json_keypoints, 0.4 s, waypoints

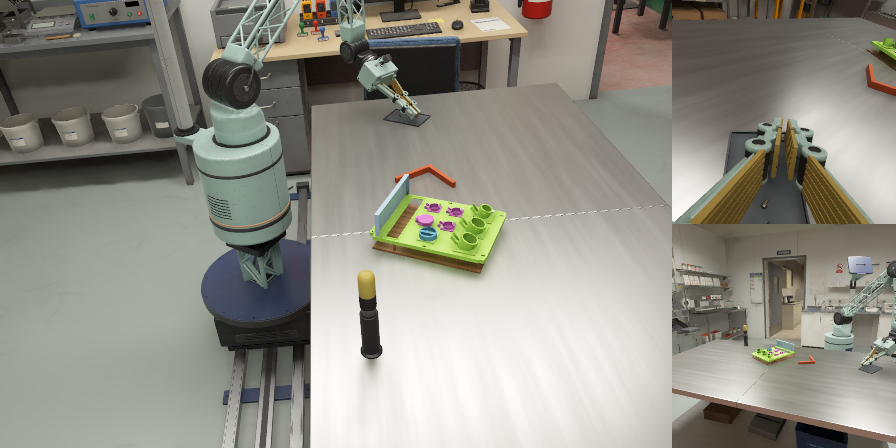R 508 -394 804, -22 -83 -52, -97 22 7, 6. Base. Camera -1257 -1310 1708, 66 49 -57, 55 -83 -9
{"arm": {"points": [534.3, -294.9, 866.0, 520.5, -397.1, 803.2, 495.3, -391.5, 805.0]}, "base": [0.0, 0.0, 0.000]}

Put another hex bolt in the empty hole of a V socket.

{"arm": {"points": [445.6, -385.4, 939.8, 412.3, -471.0, 861.8, 395.0, -460.8, 860.6]}, "base": [-0.2, -0.1, 0.000]}
